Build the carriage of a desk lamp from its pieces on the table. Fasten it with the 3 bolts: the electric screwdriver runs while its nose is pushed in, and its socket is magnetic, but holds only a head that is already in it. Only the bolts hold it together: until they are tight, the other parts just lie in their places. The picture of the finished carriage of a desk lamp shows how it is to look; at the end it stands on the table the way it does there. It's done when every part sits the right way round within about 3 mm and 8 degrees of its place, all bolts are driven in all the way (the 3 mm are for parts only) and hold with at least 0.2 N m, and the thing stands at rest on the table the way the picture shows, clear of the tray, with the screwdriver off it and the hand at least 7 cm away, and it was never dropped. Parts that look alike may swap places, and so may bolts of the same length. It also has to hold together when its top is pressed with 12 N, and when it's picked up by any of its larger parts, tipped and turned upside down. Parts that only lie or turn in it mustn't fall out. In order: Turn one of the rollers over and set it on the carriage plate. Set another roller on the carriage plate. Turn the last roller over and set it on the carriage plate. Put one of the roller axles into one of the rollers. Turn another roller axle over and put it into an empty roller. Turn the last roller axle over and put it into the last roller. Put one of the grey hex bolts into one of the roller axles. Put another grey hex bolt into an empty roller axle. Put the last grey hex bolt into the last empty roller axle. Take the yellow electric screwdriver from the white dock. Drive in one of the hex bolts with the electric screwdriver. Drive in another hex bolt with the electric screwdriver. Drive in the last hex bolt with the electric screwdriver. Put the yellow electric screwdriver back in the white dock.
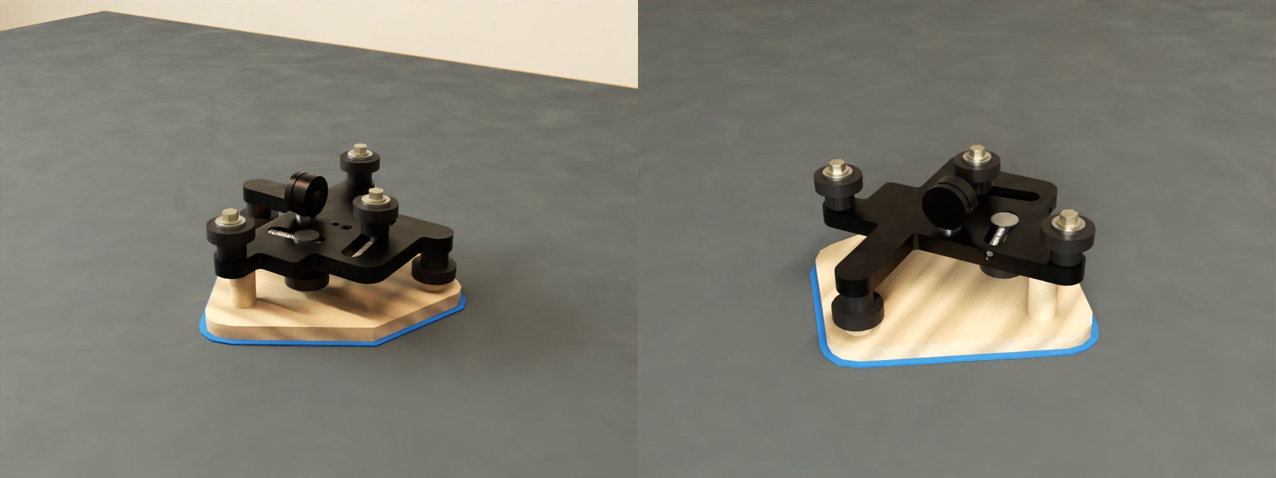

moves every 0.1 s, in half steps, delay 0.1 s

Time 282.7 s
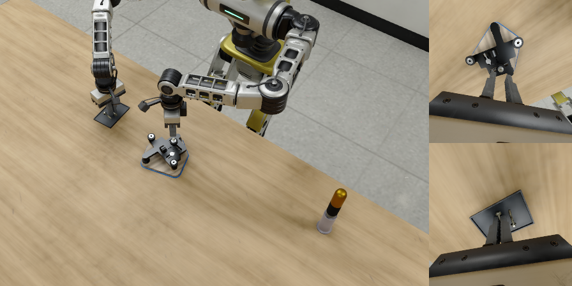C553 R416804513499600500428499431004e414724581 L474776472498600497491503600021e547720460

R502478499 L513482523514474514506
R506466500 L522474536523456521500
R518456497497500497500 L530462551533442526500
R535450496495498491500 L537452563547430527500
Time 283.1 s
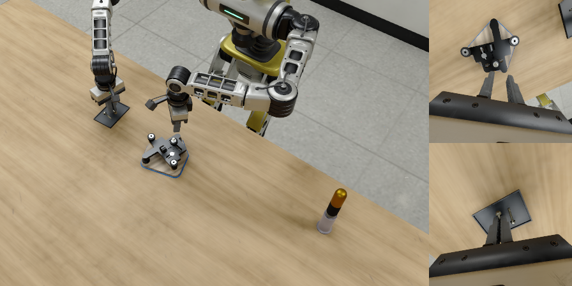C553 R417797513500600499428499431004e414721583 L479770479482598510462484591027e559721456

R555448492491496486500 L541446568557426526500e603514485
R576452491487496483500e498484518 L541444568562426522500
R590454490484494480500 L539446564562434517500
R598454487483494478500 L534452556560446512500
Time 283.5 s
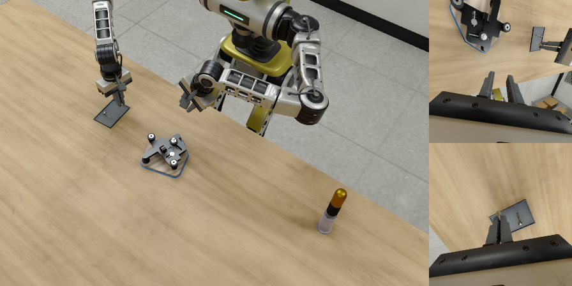C553 R430788512509599491430501429004e414718587 L486759492458586530432448552027e580725454

R599454484483494477500 L526462541550460507500
R601456485481492477500 L517474528534474504500
R602456487481492477500 L511486517520486501500
R601454485481494477500
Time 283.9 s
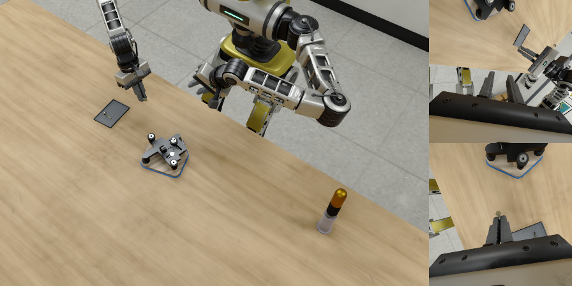C553 R454777508528593478434501425004e413718588 L491752500444571542426434513027e591727456

R601454485481494479500e501494491
R600454488480494480500
R592456489481494479500
R577462490485496482500
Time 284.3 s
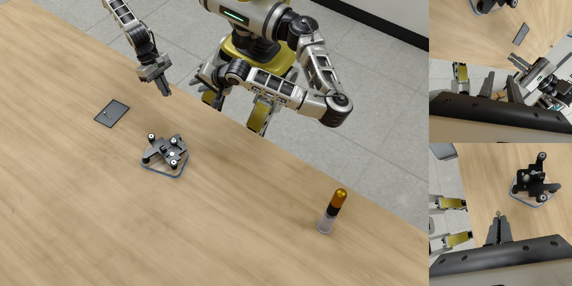C553 R473768506541585467437500422004e414717585 L492752500444571542426434512027e591727456

R559472493487496488500
R541480495490498491500
R523488498495498493500
hold
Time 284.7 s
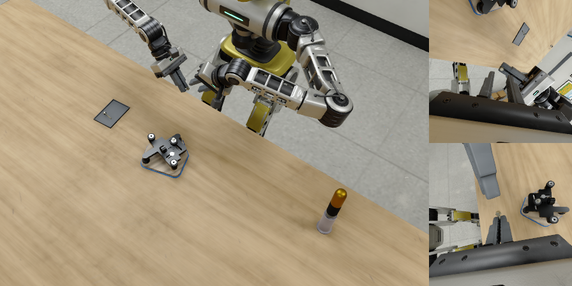C553 R485762504549578462439499421004e414718583 L492752500444571542426434512027e591727456

hold
hold
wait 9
L500500500500500500495
L497504503
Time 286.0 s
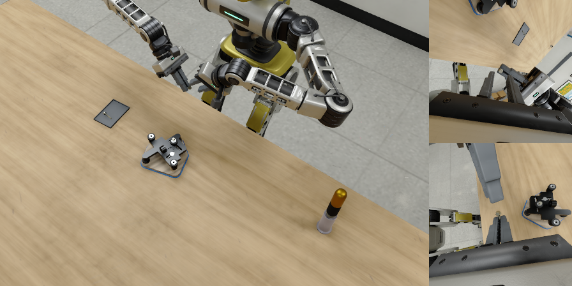C553 R485762504550578462440499420004e414718583 L492752500444571542426434512024e591727456

L493508505
L486516509
L483522511
L483522513
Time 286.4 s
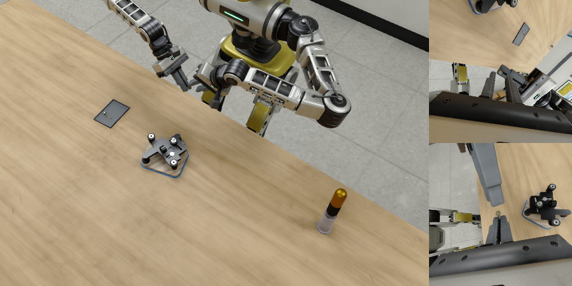C553 R485762504549578462440499420004e414718583 L490754501444571542426434513022e588729455

L485518510
L488514509
L493510505
hold
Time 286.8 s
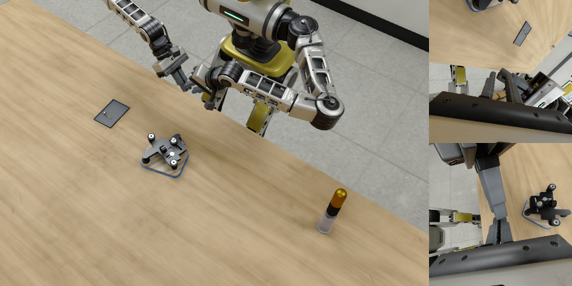C553 R485762504550578462440499420004e414718583 L487758503444571542426434513022e585730455

L498500501501500502500
L500500500501500502478
L500500500
hold
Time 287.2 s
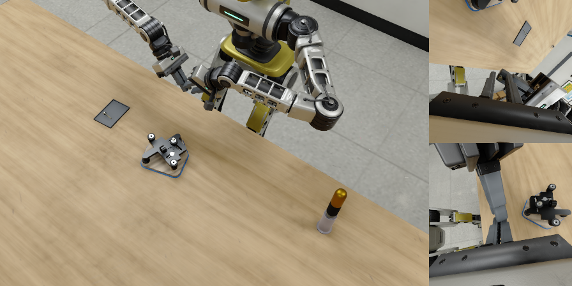C553 R485762504550578462440499420004e414718583 L486758503443570543426433512011e585731455

hold
hold
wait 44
R502500499500500500514
hold
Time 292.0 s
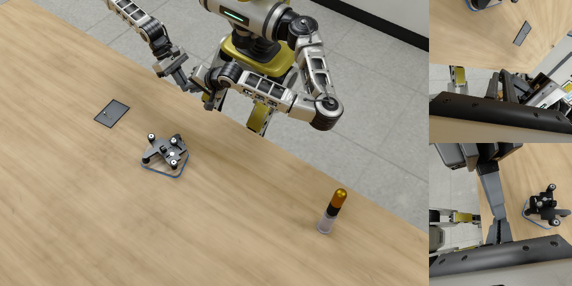C553 R485762504550578462440499420018e414718583 L486758503443570543426433512011e585731455

R500500500
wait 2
R495496504
R488492509500502500500
R478490515502506499500
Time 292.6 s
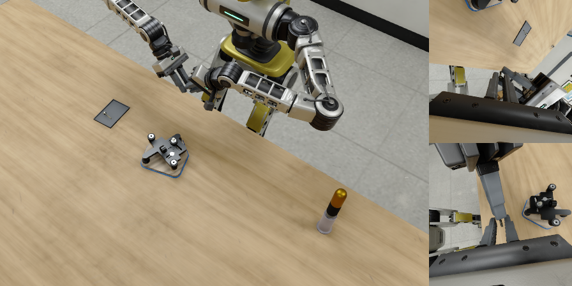C553 R484761505549578462439500421018e414718584 L486758503443571543426433512011e585731455

R466490517507512497508
R453494518519524495500
R443504513531540491500 L497502497499498498500
R436516507542558486500 L487506488495494493500
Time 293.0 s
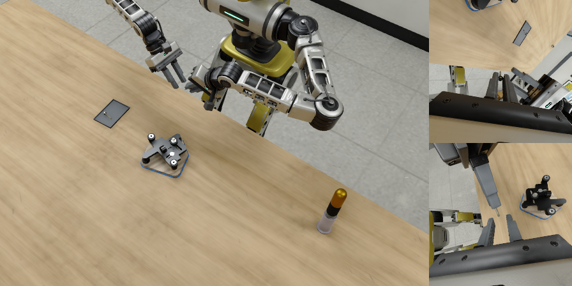C553 R475760509546581463426512434026e413717591 L486758503443571542426434512011e585730455

R432526502550572485500 L475510479491490488500
R429530499553580487500e501484497 L462518467485484484500
R429532499551586487500 L451524454480478480500
R429532499549588488500 L440528443476474475500
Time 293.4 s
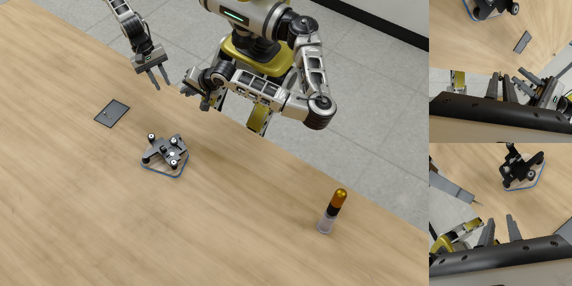C553 R460766509536589471407536494026e413714592 L478762496448581529418444509011e574727454

R429532499548590491500 L434532437473472474500
R431530498543592495500e503484484 L433534435469472475500
R431530498540592498500 L436534439468472478500
R431532498538594499500 L444534448472476483500
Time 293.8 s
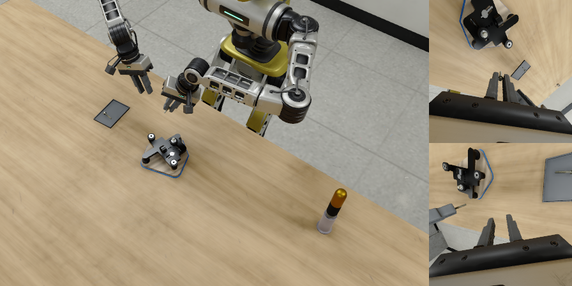C553 R446772509526594479424533556026e414712589 L466768485460591505409460502011e554721458

R429532499534596500500 L454536457479482489500
R431530498531596503500e505488479 L470534471485490493500
R432530500527596505500 L485530484490494495500
R431530498524598508500 L495524493
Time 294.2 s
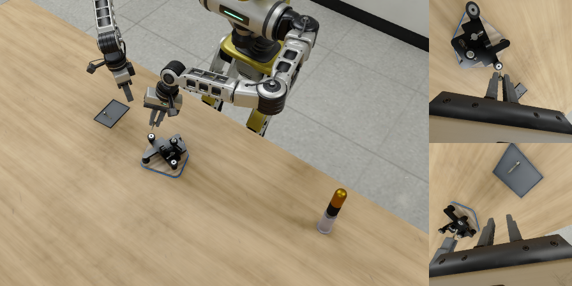C553 R431779509515598489481514597026e415710585 L457776477468594487405467497011e544722462

R431530498522596509500 L499516498
R439534497519588510500
R449538500512574510500
R462536501507554508500
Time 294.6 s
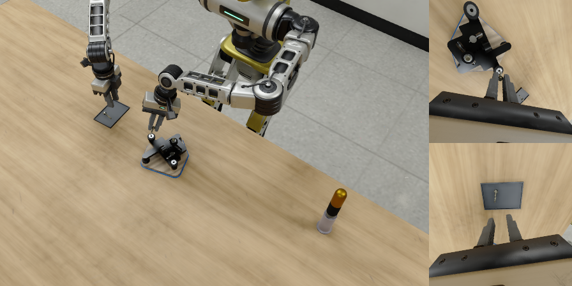C553 R418786508504600498546500589026e416711579 L457778476469594486405468496011e544723462

R475532501505534507500e504504483
R487526499503516503500 Le500494500
R497518499
hold
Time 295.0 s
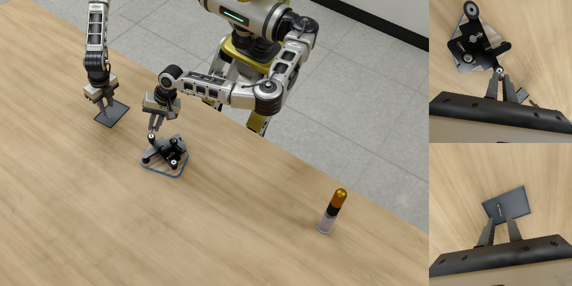C553 R413792508500600501565499576026e416712576 L457778476469594486405468496011e544722462

R501504502498500501500
R500500500
hold
hold
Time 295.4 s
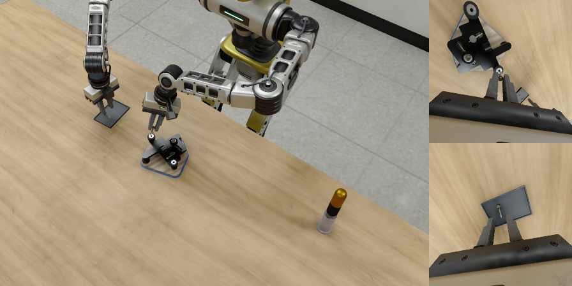C553 R413793509500600500565500576026e416713576 L457778476469594486405468496011e544722462

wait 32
L498504501501500497500
L498506501
L500508500
L500508500
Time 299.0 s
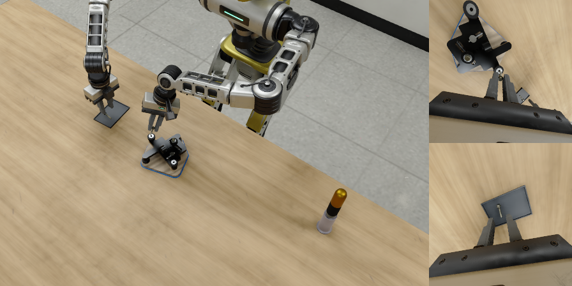C553 R413793509500600500565500576026e416713576 L457779476470594486405469496011e543722462

L500506500
L501504502
L503504501
L503502501503500497500
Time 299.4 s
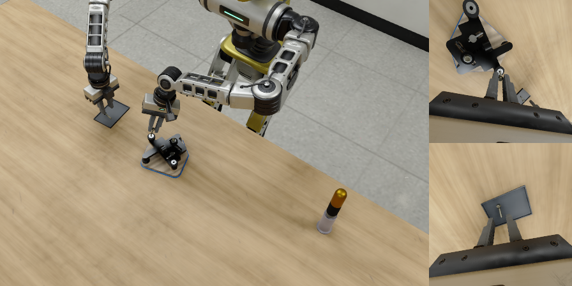C553 R413793509500600500565500576026e416713576 L457780476470594486405469496011e543723462

L502502499505500492500
L498502501506500487500
L495502498506500483500
L495500498507500480500
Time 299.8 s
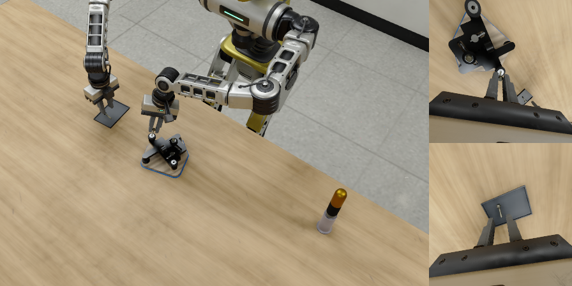C553 R413793509500600500565500576026e416713576 L457781476478597491403478495011e539723464

L495500498507500480500
L495502498508500482500
L492504496508500482500
L495504498508500482500
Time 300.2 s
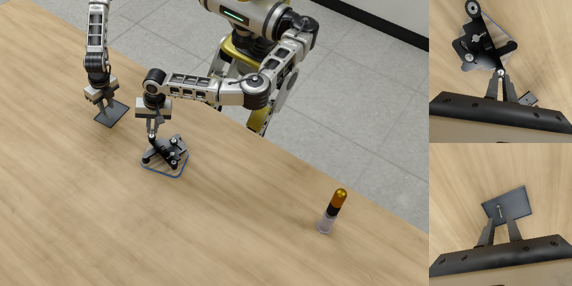C553 R413793509500600500565500576026e416713576 L456781476491599496401491494011e532723469

L495504498508500482500
L497506499
L498510501500500496500
L499512498
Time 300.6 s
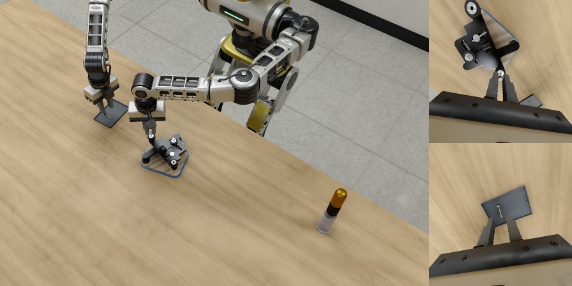C553 R413793509500600500565500576026e416713576 L455783475501600501400501494011e527724473

L499512498500500500500
L500512500
L500510500
L500508500
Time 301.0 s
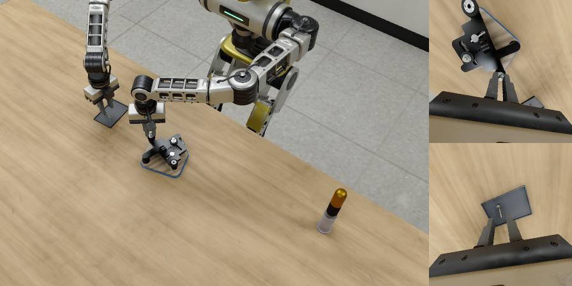C553 R413793509500600500565500576026e416713576 L455785475501600501400501494011e527725473

hold
hold
hold
hold
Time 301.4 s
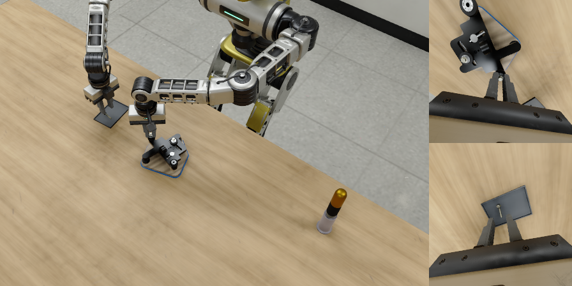C553 R413793509500600500565500576026e416713576 L455786475501600501400501494011e527725473

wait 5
L500500500500484500500
L502504499500444500500
L502506499500410500500
L502504499500398500500
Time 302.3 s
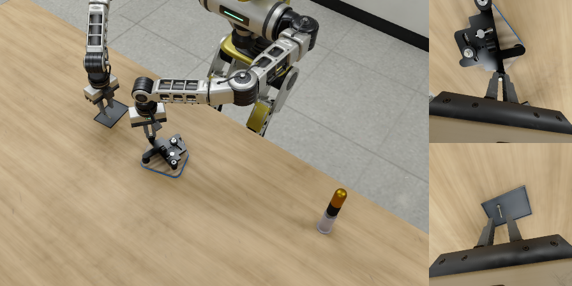C553 R413793509500600500565500576026e416713576 L455786475501600501409501459011e527726473

L502502499500396500500
L502502499500396500500
L502502499500396500500
L500502500500394500500
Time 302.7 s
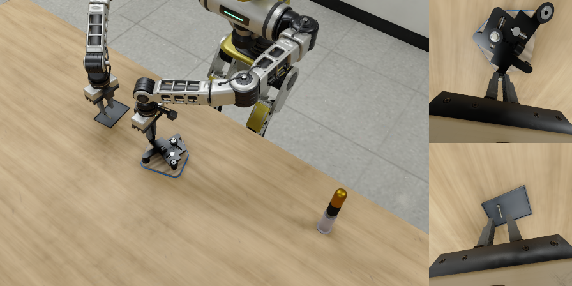C553 R413793509500600500565500576026e416713576 L455787475499600502463501407011e528726472

L500502500499394498500
L500502500499396498500
L500502500500396500500
L500502500500396500500
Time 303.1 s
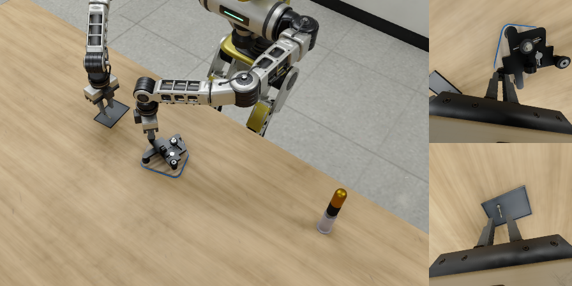C553 R413793509500600500565500576026e416713576 L456787475498600501548502412011e528726472

L500502500500394500500
L500502500500394500500
L500502500500396500500
L500502500500396500500
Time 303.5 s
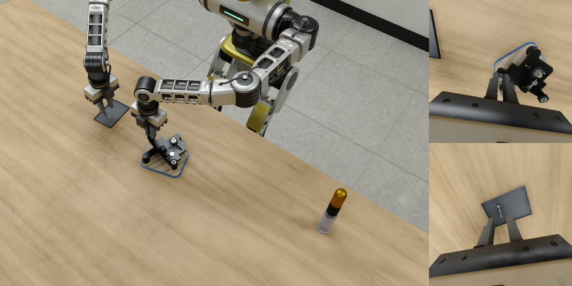C553 R413793509500600500565500576026e416713576 L456787475497600500592502462011e529726471

L500502500499396498500
L500502500499396498500
L500502500500394500500
L500502500500394500500
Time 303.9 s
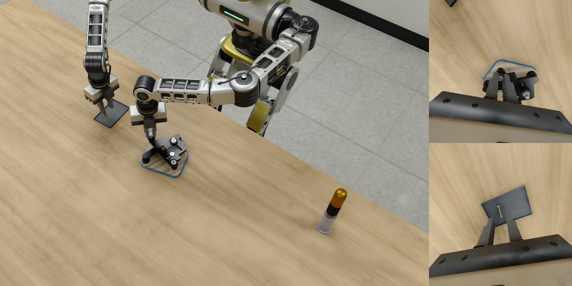C553 R413793509500600500565500576026e416713576 L456787476498600498593502538011e528726472

L500502500502396499500
L500502500502396499500
L502502499500428500500
L502502499499510498500
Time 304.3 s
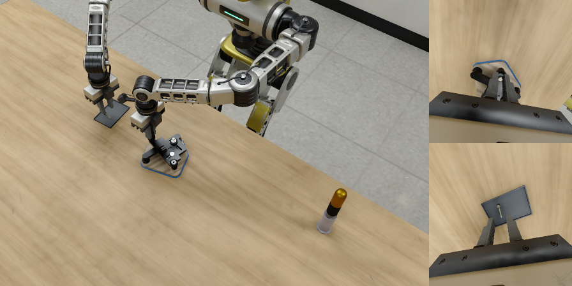C553 R413793509500600500565500576026e416713576 L455787476499600498548502588011e527726472

L502504499499578498500
L502504499499606498500
L502502499500612500500
L502502499500612500500
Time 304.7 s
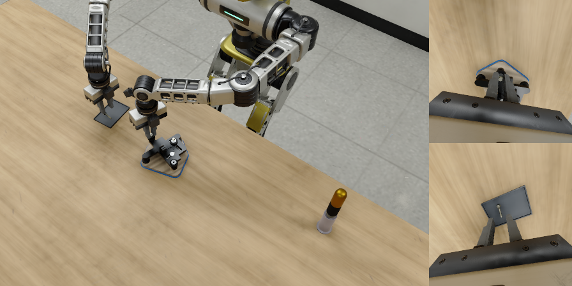C553 R413793509500600500565500576026e416713576 L456787476498600499592502540011e528726472

L502502499500612500500
L502502499499612498500
L502502499499612498500
L502502499498610501500
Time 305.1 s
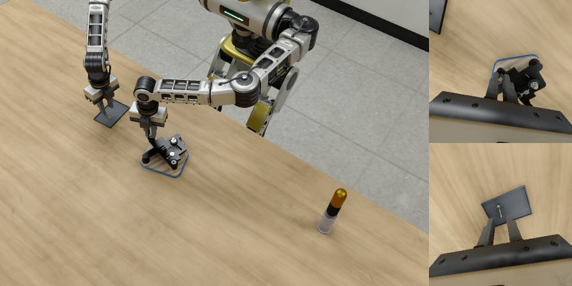C553 R413793509500600500565500576026e416713576 L456787475498600500591502460011e528726472

L502502499500610500500
L501502497500610500500
L502502499500610500500
L501502497500610500500
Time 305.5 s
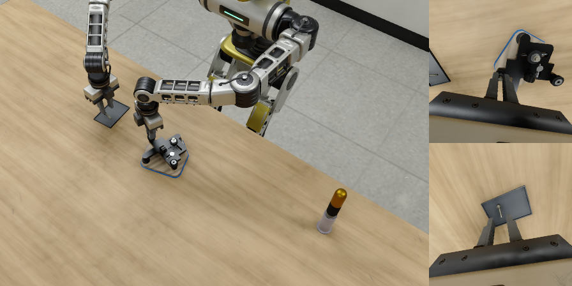C553 R413793509500600500565500576026e416713576 L456787475498600501534502406011e529726472

L499502498500610500500
L499502498500610500500
L499502498498610501500
L500502500498610501500
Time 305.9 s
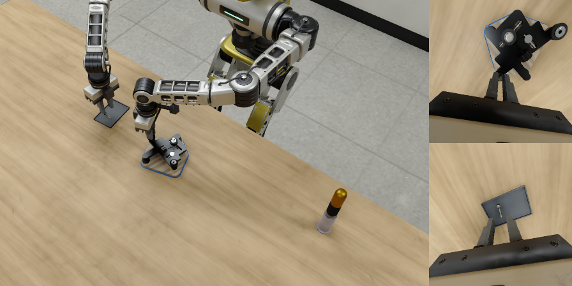C553 R413793509500600500565500576026e416713576 L455787475500600502455501411011e528726472

L500502500500610500500
L500502500500610500500
L500502500500610500500
L500502500499610498500
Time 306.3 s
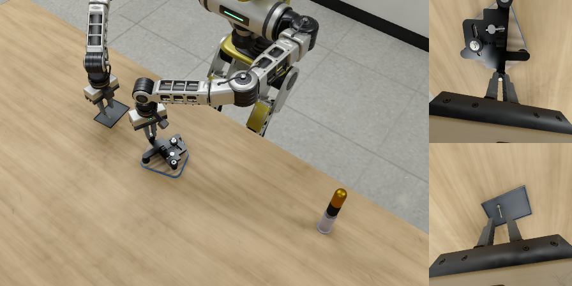C553 R413793509500600500565500576026e416713576 L455787475500600501404501471011e527726473

L500502500499610498500
L500502500500610500500
L500502500500610500500
L500502500500610500500
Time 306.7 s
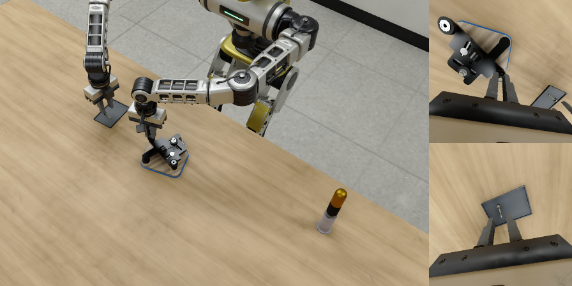C553 R413793509500600500565500576026e416713576 L455787475501600500413501550011e527726473

L500502500499610498500
L500502500499610498500
L500500500500594500500
L500498500500552500500
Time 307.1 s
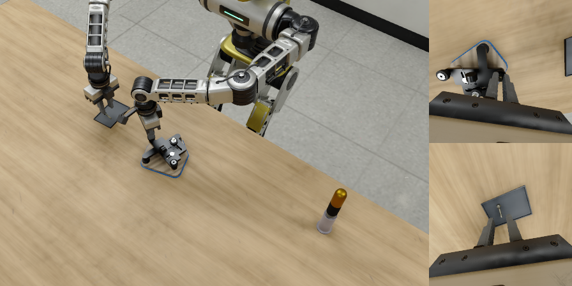C553 R413793509500600500565500576026e416713576 L455787476501600499473501596011e527726473

L500496500
L500494500
L501492502
hold
